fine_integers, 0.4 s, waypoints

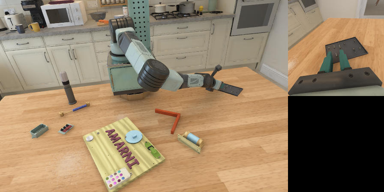R 96 500 39, -46 75 -47, 85 53 0, 24. Camera 945 -31 575, -84 8 -54, 13 99 -7
9627,50049,3852,-10291,-18604,-6194,2407

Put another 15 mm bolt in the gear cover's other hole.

8980,51072,2439,-8695,-19212,-5180,1160
